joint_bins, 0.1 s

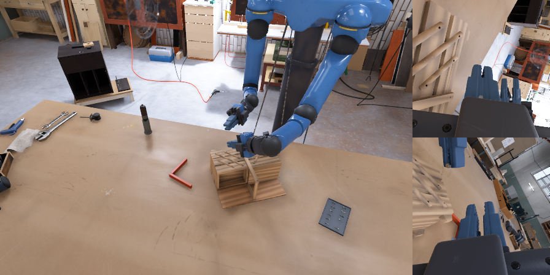R joints -27 -8 123 -46 -40 -28, 560 -86 224, 100 -1 -8, 7 -36 93, 11. L joints -4 46 59 60 -105 -2, 641 -17 210, -18 -83 -53, -29 -47 83, 2. Torso joints 604. Base. Camera 1336 359 948, -60 -44 -67, -58 81 -1

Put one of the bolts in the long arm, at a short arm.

128 128 128 128 128 128 30 124 128 124 135 131 139 0 128 128 128 128
